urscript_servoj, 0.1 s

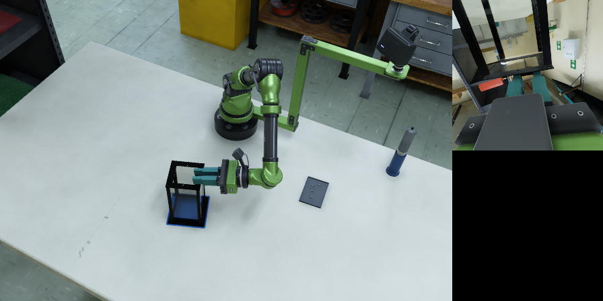R joints -51 39 -16 98 -100 108 -79, 429 80 211, 36 -92 -14, 93 36 1, 19. Camera 1149 536 1326, -58 -29 -76, -46 89 1
servoj([-0.8915, 0.6826, -0.2873, 1.7031, -1.7418, 1.8871, -1.3820])
rq_move(203)

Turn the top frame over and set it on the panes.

servoj([-0.8932, 0.6830, -0.2867, 1.7112, -1.7467, 1.8819, -1.3796])
rq_move(226)
